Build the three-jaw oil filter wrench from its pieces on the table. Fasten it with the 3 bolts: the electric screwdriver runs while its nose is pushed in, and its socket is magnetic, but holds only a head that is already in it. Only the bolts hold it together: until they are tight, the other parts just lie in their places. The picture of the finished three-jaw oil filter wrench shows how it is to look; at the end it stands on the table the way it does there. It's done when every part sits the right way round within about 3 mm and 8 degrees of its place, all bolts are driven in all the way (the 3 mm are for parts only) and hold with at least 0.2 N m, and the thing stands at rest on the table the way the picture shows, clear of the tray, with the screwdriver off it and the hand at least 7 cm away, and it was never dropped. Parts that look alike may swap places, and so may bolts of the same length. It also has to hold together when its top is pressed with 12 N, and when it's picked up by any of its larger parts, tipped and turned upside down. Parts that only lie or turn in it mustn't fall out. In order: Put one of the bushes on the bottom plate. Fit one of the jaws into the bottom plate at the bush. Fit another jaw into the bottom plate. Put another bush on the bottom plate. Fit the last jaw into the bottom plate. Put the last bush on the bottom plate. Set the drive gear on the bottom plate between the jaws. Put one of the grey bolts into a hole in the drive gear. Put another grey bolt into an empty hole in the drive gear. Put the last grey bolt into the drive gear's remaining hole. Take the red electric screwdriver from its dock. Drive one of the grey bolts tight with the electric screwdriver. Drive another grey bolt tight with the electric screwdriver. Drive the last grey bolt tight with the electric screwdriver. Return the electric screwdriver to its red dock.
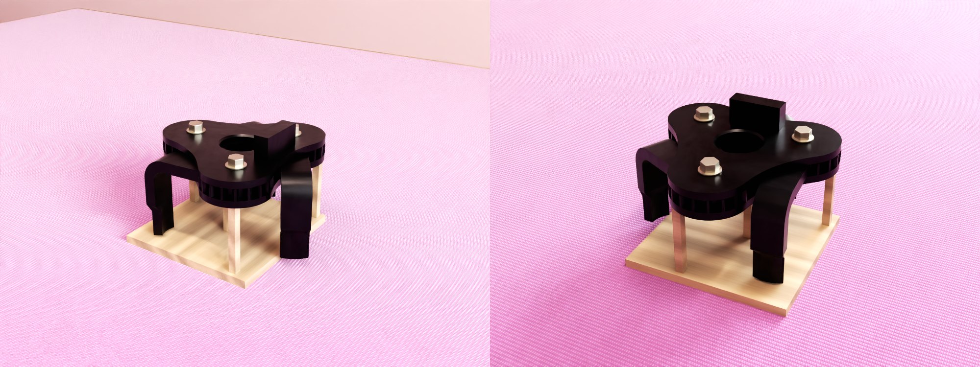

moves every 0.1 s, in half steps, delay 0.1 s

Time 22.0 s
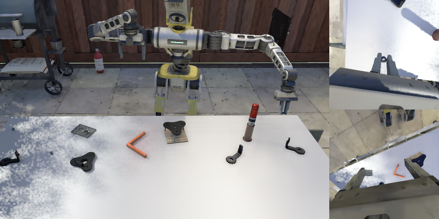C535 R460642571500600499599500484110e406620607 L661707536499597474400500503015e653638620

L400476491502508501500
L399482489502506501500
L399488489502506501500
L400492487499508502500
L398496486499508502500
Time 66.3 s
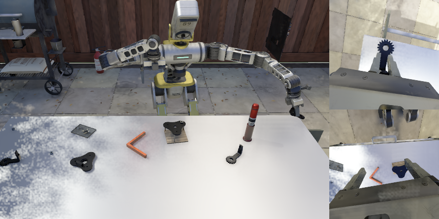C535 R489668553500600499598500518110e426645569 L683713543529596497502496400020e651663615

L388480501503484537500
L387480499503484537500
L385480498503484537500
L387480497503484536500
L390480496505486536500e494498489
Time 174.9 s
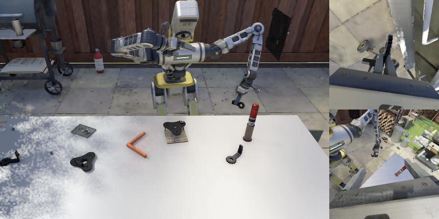C535 R528619539580545541560452436110e443625567 L621736607464592487442467426008e648631663

L454410458491518524500e497514531
L452412458491518524500
L445416453489518524500
L437420447489516522500
L431428445491514518500
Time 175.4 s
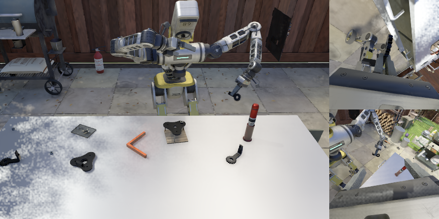C535 R528619539580545541560452436110e443625567 L607712595443581486440447440008e650638666

L429436445490512513500
R500508500501502503500 L435450447491510512500
R502516501500504504500 L440460451492508510500
R504528500502506505500 L442466452493508508500e515648422
R506546500505510510500 L439470448492506503500e497646398
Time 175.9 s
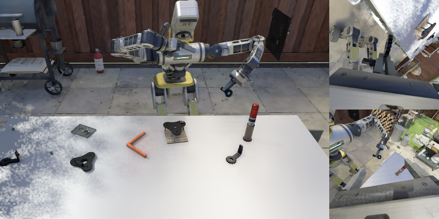C535 R528622539580546539559453435110e441626568 L589697581433573487440437451008e657666650

R509564499507514516500 L433472442493506502500
R511582500508518518500 L425474439493508502500
R513596499509522521500 L420474435493508502500
R515600499511524521500e486504508 L417474433493508502500
R518598498509526521500 L418474434491506501500
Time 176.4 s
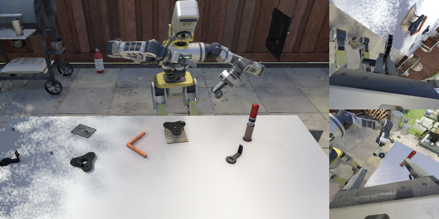C535 R531643539577556530554468422110e436629569 L569690564431572488437433459008e646687615

R518598498507526520500 L420474435490506503500
R515598499507526520500 L422474435492508503500
R511590498507526516500e502496501 L429476440492508503500
R510576497506522513500 L439478448493506502500
R506552500505516510500 L454484463495502502500
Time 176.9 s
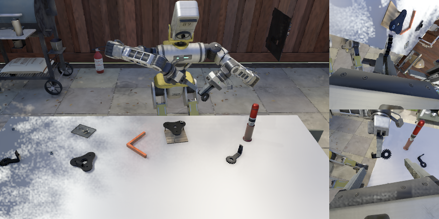C535 R536669538572567516537482409110e436629569 L548684547430570488436430469008e630685592

R506532500502510505500 L472490478497502503500
R504514501 L488496491
hold
hold
hold
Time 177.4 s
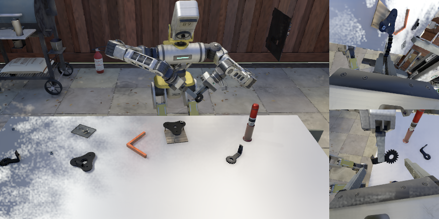C535 R537675538571570513532484407110e437629569 L543682542429569488436429471008e627684589

hold
hold
L500498500
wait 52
R506506500502502501500
R517512500
R525518501502502501500
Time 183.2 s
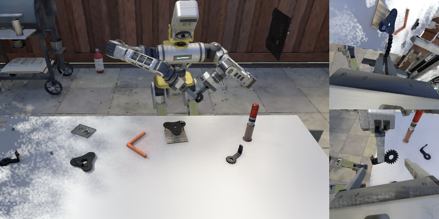C535 R538676538570570513532485406110e438629568 L543682542429569488436429471008e627684589

R527522502502502501500
R526524504
R524522505
R519520505
R516516502
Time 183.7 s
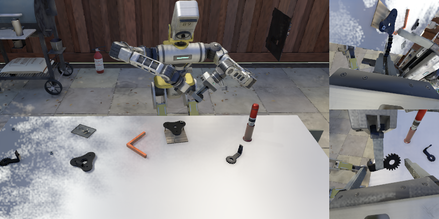C535 R545682539570570513531486406110e444630565 L543682542429569488436429471008e627684589

R511510500
R504502500
hold
R500498500500500500460
R500500500500500500460
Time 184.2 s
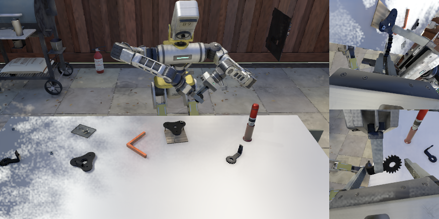C535 R547684539570570513531486406106e445630564 L543682542429569488436429471008e627684589

R500500500500500500460
R500500500500500500490
R500500500500500500490
R500500500500500500490
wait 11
L500500500500500500514
L500500500500500500513
hold
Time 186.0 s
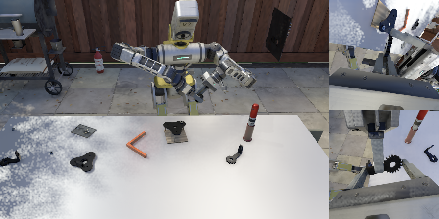C535 R546684539570570513531486406097e445630564 L543682542429569488436429471021e627684589

hold
L502498501
L507494503
L517486505
L529474507
R500498500 L536466507
